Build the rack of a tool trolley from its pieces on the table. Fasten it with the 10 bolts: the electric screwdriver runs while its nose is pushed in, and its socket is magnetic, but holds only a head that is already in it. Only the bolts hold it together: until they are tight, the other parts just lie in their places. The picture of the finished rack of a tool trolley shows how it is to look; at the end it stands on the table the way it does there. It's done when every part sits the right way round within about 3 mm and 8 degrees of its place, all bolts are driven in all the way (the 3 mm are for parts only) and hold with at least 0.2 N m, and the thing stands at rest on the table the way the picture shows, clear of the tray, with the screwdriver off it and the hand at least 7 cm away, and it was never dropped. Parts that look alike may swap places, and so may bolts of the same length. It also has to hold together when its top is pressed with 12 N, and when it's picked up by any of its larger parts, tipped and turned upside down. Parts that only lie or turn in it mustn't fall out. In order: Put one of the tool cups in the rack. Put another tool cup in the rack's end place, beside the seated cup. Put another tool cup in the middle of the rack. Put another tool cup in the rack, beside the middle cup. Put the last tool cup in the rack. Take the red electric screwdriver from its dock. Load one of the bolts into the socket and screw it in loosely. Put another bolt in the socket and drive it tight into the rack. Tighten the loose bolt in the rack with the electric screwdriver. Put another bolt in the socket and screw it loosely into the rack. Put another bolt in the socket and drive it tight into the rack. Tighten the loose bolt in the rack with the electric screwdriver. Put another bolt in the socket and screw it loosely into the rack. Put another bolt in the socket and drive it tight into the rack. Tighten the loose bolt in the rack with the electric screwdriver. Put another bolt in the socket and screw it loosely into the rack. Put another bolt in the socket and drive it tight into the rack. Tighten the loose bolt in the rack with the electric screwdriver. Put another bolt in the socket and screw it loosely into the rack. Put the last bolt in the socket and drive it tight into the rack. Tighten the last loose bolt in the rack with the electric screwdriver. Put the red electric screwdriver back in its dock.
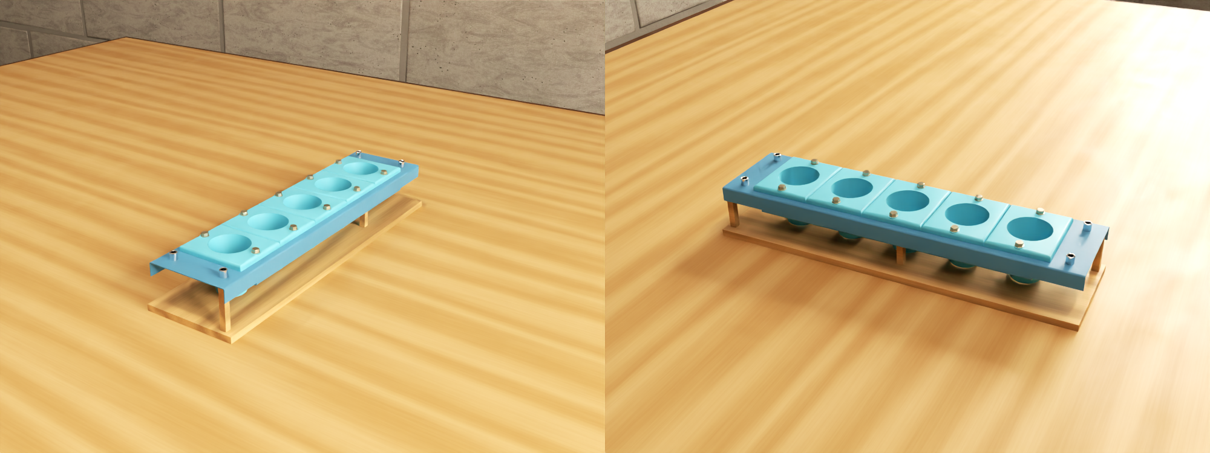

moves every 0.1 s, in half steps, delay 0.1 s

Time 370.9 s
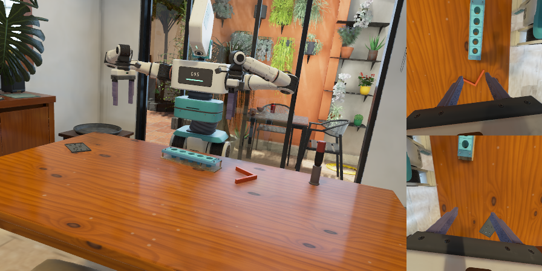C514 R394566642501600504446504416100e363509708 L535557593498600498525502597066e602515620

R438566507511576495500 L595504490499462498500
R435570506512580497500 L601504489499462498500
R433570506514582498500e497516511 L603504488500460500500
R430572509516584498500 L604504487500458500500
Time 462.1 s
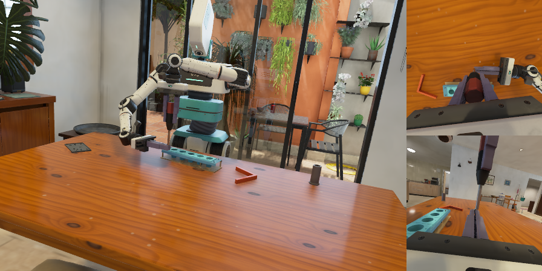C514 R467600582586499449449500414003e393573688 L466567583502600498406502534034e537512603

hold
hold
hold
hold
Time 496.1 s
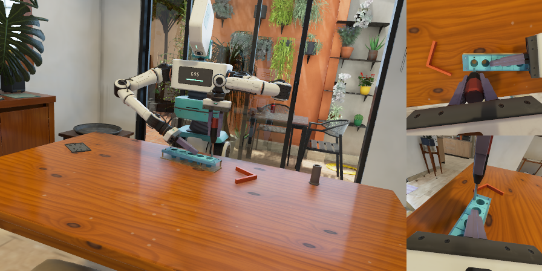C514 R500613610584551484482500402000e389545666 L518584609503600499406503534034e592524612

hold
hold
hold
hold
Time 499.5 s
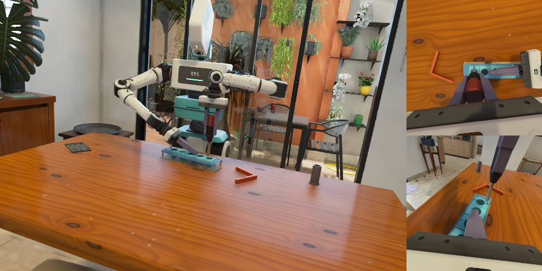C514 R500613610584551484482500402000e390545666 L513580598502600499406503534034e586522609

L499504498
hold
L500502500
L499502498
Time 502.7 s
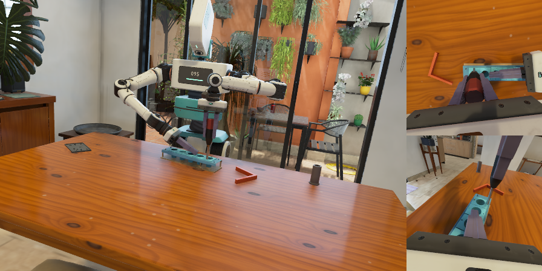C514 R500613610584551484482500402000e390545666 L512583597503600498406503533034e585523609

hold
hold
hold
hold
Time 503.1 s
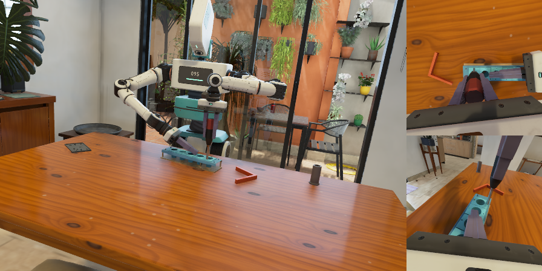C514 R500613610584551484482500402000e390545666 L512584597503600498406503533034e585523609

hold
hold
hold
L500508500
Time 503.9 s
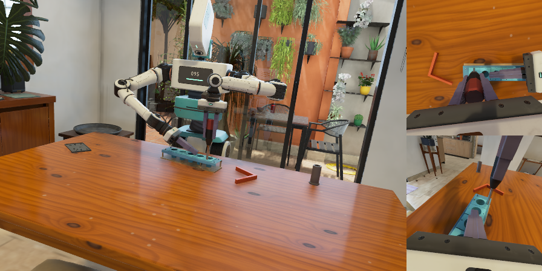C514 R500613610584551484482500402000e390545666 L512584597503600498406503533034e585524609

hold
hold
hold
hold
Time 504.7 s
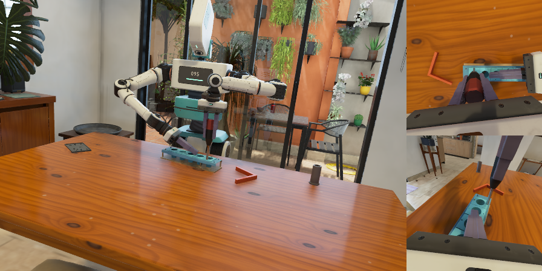C514 R500613610584551484482500402000e390545666 L512584597502600498406503533034e585524609

hold
hold
hold
hold
hold
hold
L500508500
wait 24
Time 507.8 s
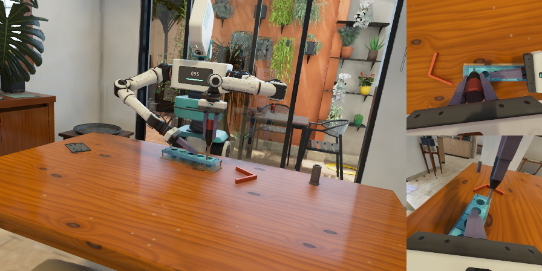C514 R500613610584551484482500402000e390545666 L512584597502600498406503533034e585524609

hold
hold
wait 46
L500504500
L500500500
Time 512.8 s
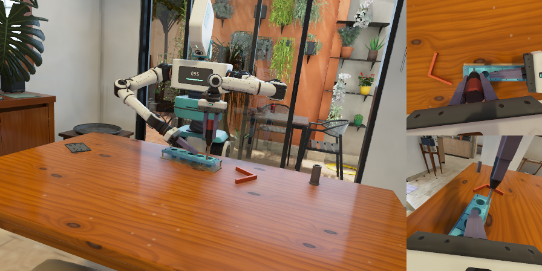C514 R500613610584551484482500402000e390545666 L512584597502600498406503533034e585524609

L500492500
L500484500
R501504502 L498466499
R501502502 L491454498
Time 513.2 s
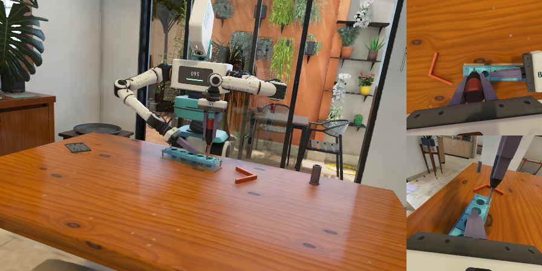C514 R500613610584551484482500402000e389545666 L512583597502600498406503534034e586523609

R501492502 L476452494e473474487
R501478502 L458454491
R494466500499500502500 L438458486
R482462501499498504510 L424466482
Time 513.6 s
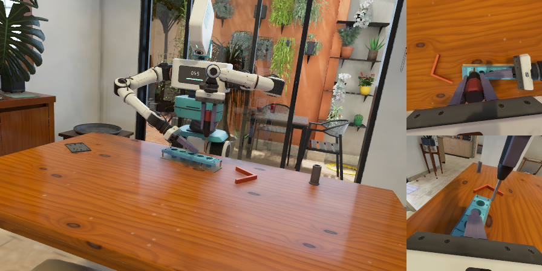C514 R500610610584552485482501402000e389542666 L507573596502600499406502533034e580518606

R460468505498496509500 L413468479500500500500
R439480511497496513500 L407468478
R420492512498496515500 L404468477
R411504515497494518500 L406468474
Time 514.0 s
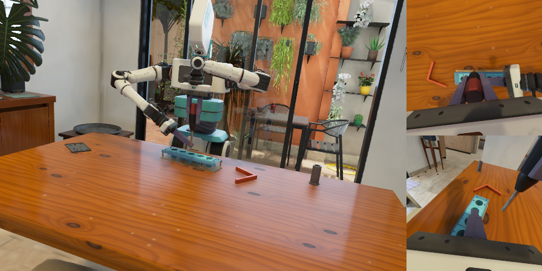C514 R492604611581557485483498401003e384532668 L489566591503600500406503533034e560514602

R402510515495494520500 L417472478
R396510514496492522500 L431476482
R395508517498492521500 L451482487
R393510517498492521500e473464539 L468488490
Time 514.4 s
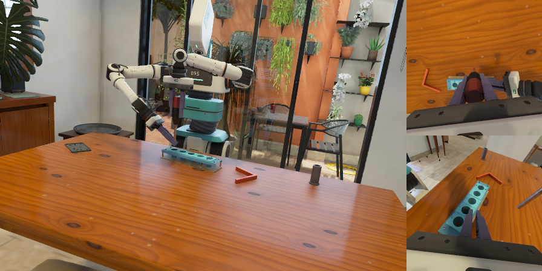C514 R470605614572568486488492401010e376524676 L470560587503600499406503534034e541510602

R395510517498492523500 L484494494500500500500
R395510517498492523500
R399512516498492521500
R402508515498492521500
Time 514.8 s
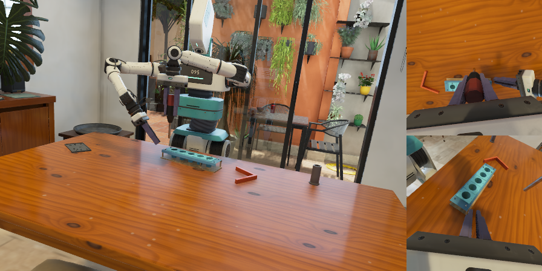C514 R446607618561579489496489401010e370517685 L466559585503600500406503534034e536508603

R400508515498492521500
R395510517500490521500
R392510516500490521500
R392508516500490523500
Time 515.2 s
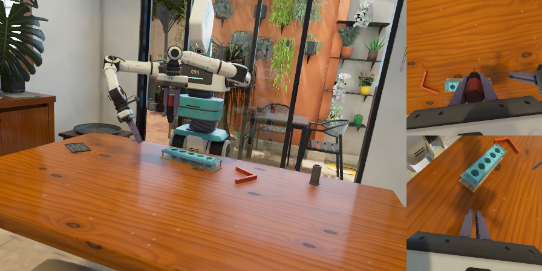C514 R423609621548587491504487401010e366515693 L466559585503600499406503533034e536508603

R393508517500490523500
R395506517500490523500
R396508514500492521500
R398508514500492521500
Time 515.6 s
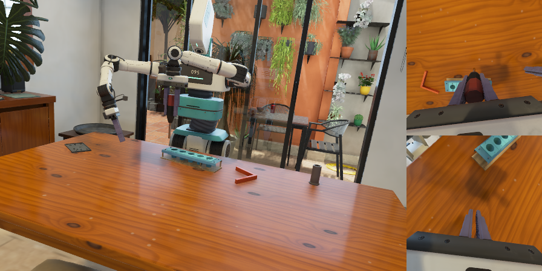C514 R399610625534594494513488402010e364513699 L466559585503600499406503533034e536508603

R397508516502490520500
R394506515502490520500e497512513
R392506516502490522500
R393506517502490522500
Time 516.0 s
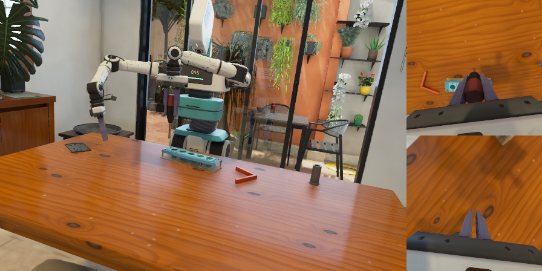C514 R376612628520598496522491403010e363514703 L466559585503600499406503533034e536509603

R394504515502490522500
R397508516503490520500
R414514513503492518500
R434520510502494514500
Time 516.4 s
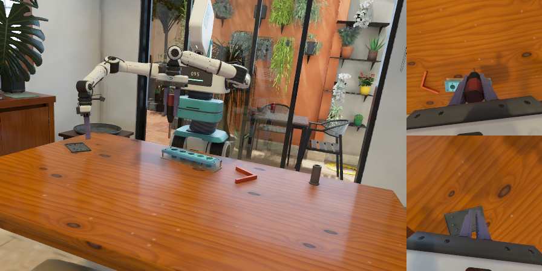C514 R352613632505600498530497405010e363516703 L466559585503600499406503533034e536509603

R458524506501496510500
R478528502
R490524503
R498516501501500502500
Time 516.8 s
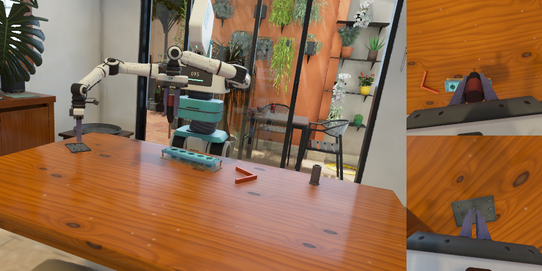C514 R342618633498600500534500406010e364518701 L466559585503600499406503533034e536509603

R500508500
hold
hold
hold
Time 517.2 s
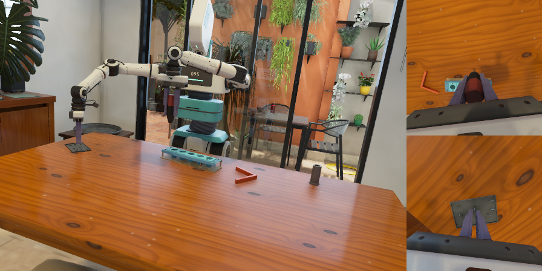C514 R341620633497600500534501406010e364519701 L466559585503600499406503533034e536509603

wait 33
R500500500
R500502500
R500506500
R500510500
R499510498
R499510498
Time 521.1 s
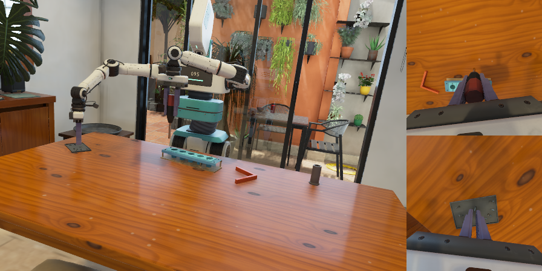C514 R341622633497600500534501406010e364520700 L466559585503600499406503533034e536509603

R500510500
R500510500
R500510500
R500508500
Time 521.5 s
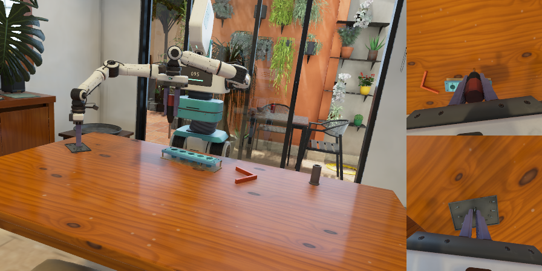C514 R341624633497600500534501406010e364521699 L466559585503600499406503533034e536509603

R500506500
R500506500
R500506500
R500506500
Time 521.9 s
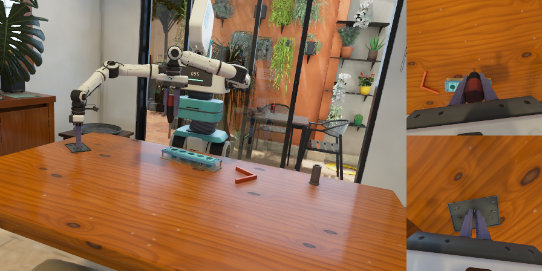C514 R341626633497600500533501406010e364522699 L466559585503600499406503533034e536509603

R500504500500498500490
hold
hold
hold
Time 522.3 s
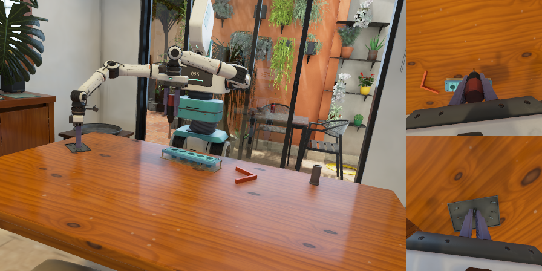C514 R341626633497600500534501406002e365522699 L466559585503600499406503533034e536509603

hold
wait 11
R500498500
R502490499
R506476498499502498500
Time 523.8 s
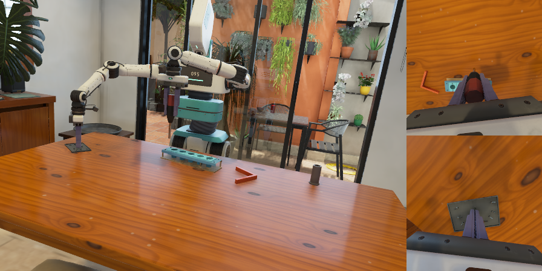C514 R341626633497600500534501406002e365522698 L466559585503600499406503533034e536509603

R515464496496504495500
R534464488494506487500e497482511
R555472481493510481500
R577480470491514474500
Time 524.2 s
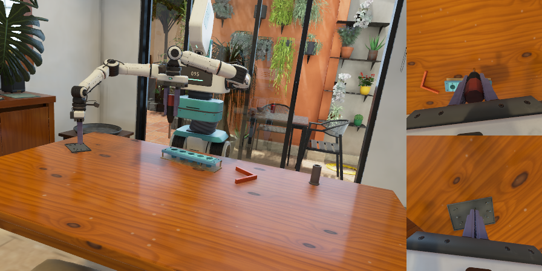C514 R344620632500600498532498405002e364519701 L466559585503600499406503533034e536509603

R596488463488518466500
R599490460487518462500
R597490460487518462500
R598488458489518461500
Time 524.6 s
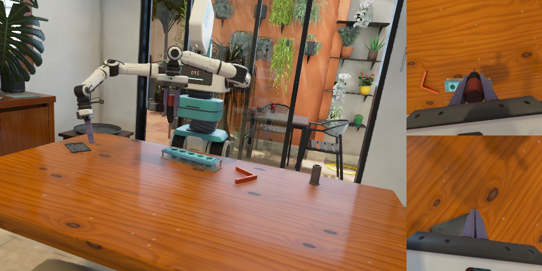C514 R365616624524596488517484403002e364520702 L466559585503600499406503533034e536509603

R602488457491518459500e502518493
R601488459491518461500
R597486462493516460500
R599484462494514458500
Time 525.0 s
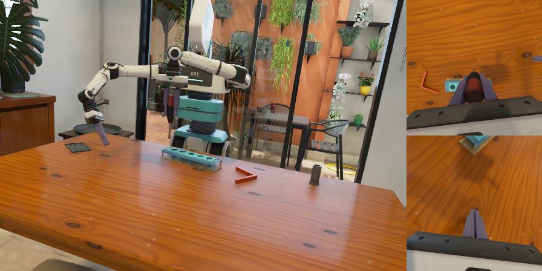C514 R387614615548584477497475403002e364525701 L466559585503600499406503533034e536510603

R601486459494514458500
R599486460495514460500e510534483
R596486463497512459500 Le504494501
R590484465497510459500
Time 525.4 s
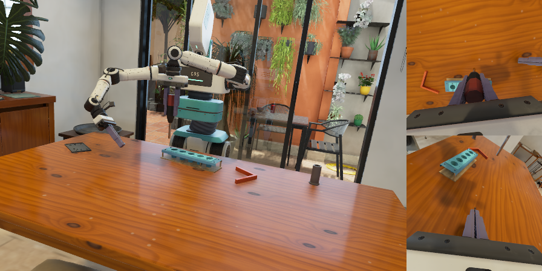C514 R410611606569565468479475405002e366532698 L466559585503600499406503533034e536510603

R590484465497510459500
R596484463499510459500
R597484462500508456500
R596484463498506457500
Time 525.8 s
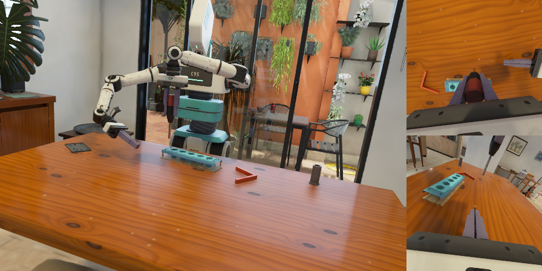C514 R431607598583541461465483408002e370543693 L466559585503600499406503533034e536509603

R590484466499506459500e545558467
R586484466500504463500
R580486467502504468500
R567488473500502477500
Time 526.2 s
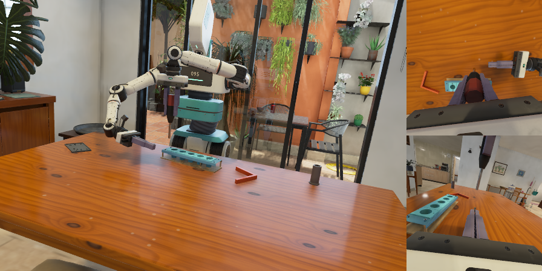C514 R449604591590516458459494409002e381556685 L466559585503600499406503533034e536509603

R554490477501502487500
R542492480
R533496485499500498500
R520496490
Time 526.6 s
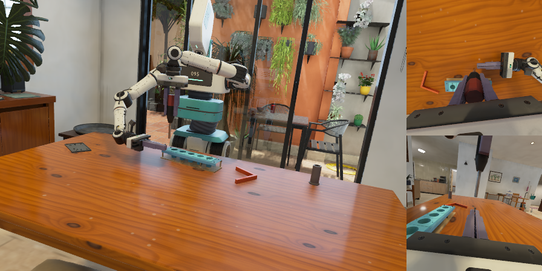C514 R465601584590503457457501410002e388562680 L466559585503600499406503533034e536509603

R511498495
R506498498
hold
hold
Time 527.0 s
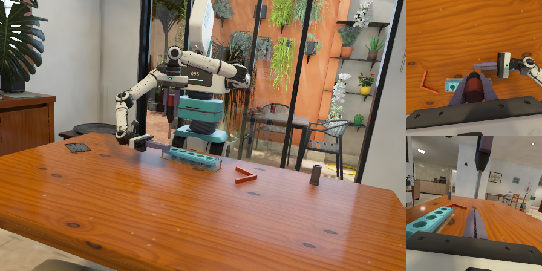C514 R468601583591502458458501409002e390563678 L466559585503600499406503533034e536509603

hold
hold
R500500500500500500509
hold
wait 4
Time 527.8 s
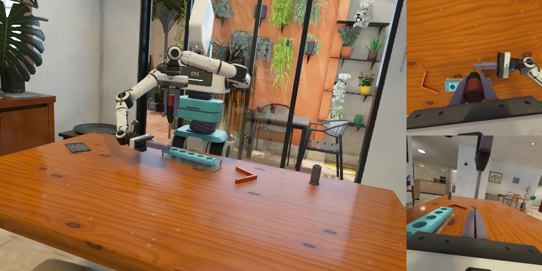C514 R468601582591502458458501409002e390563678 L466559585503600499406503533034e536509603

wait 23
L500504500
L498512499
L497518497
L498518499
L499514498
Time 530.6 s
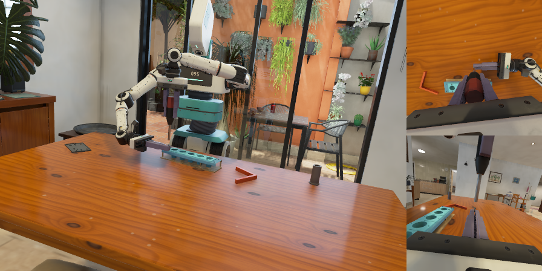C514 R468601582591502458458501409002e390563678 L466561585503600499406503533034e536510603

L500510500
L500506500
L500504500
L500506500
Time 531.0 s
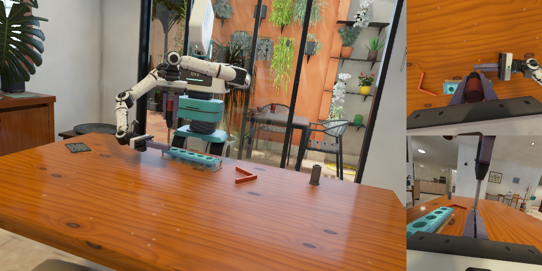C514 R468601582591502458458501409002e390563678 L465564585503600499406503533034e536512603

L500506500
L500506500
R500496500500500500500 L500508500
L501508502
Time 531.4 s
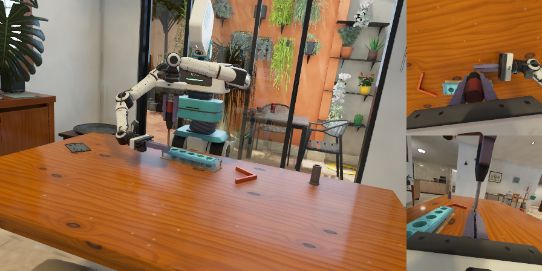C514 R468601583590503457457501409003e390563678 L465566585503600500406503533034e536512603

L501506502
R500496500499500498509 L502502499
L504498499
L504496499
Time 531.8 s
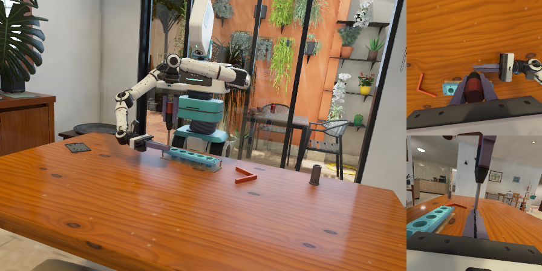C514 R468601583590503458457501409003e390563678 L465567585503600499406503534034e536513603

R500496500 L504496499
hold
L502500499
L500504500
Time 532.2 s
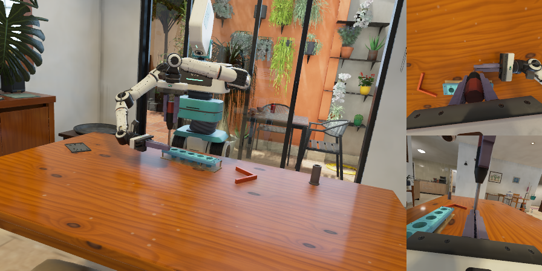C514 R468601582591502458458501409003e390563678 L466566584503600500406503533034e537513603

L500508500
L500510500
L500510500
L502508501
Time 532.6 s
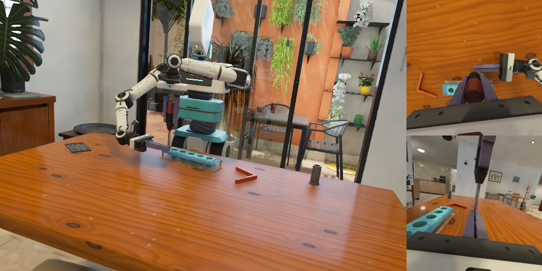C514 R468601583590503457457501410003e390563678 L466567584503600500406503533034e537513603

hold
hold
L500504500
hold
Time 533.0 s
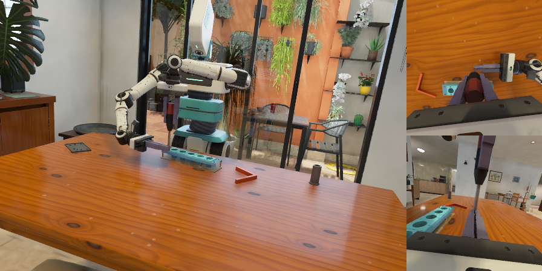C514 R468601583590503457457501410003e390563678 L466568585502600499406502533034e537513603

hold
hold
hold
hold
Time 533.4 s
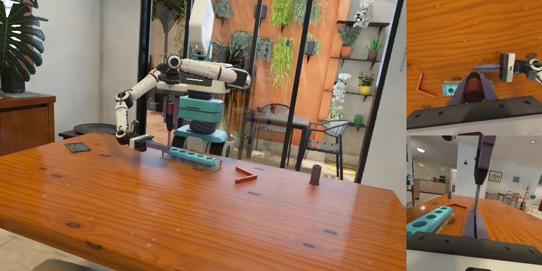C514 R468601582590503457457501410003e390563678 L466568584503600500406503533034e537513603

L502504501
hold
R500496500
L502504499
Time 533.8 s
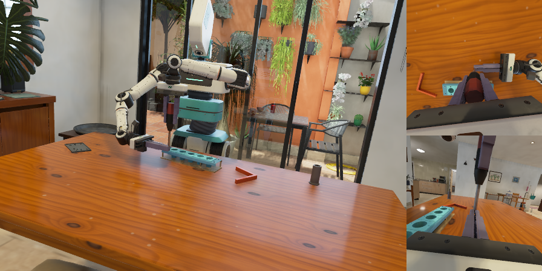C514 R468601582590503457457501410003e390563679 L466568584503600499406503533034e537513603

L502506499
L502504499500500500500
hold
L502504501
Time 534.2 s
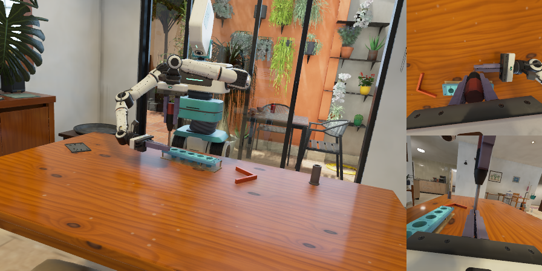C514 R468601582590503457457501410003e390563678 L466568584502600500406502533034e537513603

R501496502
hold
hold
hold
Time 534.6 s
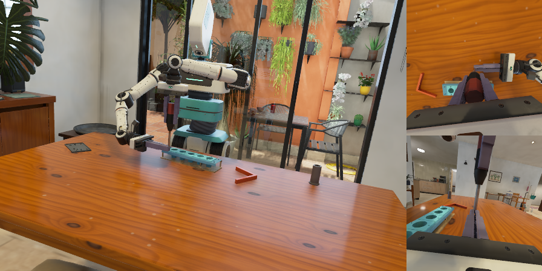C514 R468601583590503457457501410003e390563678 L466568584502600500406502533034e538513602

hold
hold
hold
hold
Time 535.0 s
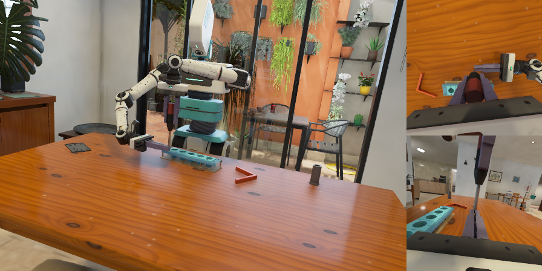C514 R468601583590503457457501410003e390563678 L466568584502600500406502533034e538513602

hold
hold
hold
R500496500498500499515
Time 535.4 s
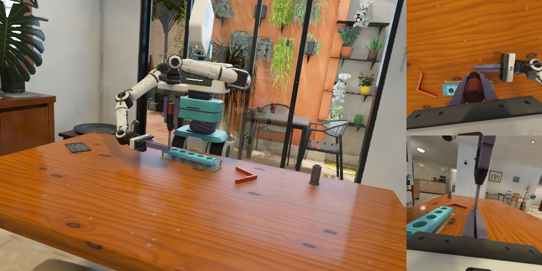C514 R468601583590503458457501410003e390563678 L466568584502600499406502533034e538513602

R500496500498500501513
R502496499500500500500
hold
hold
